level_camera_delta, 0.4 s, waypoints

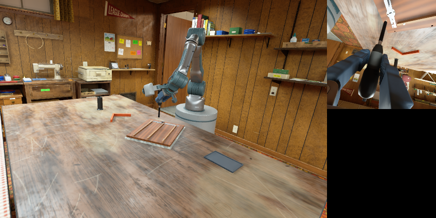R -16 282 1160, -44 63 64, -82 0 -57, 30. Base. Camera 1213, 2 28 96, 100 -7 0

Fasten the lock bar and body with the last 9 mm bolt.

R503505497499500499491 B500499500
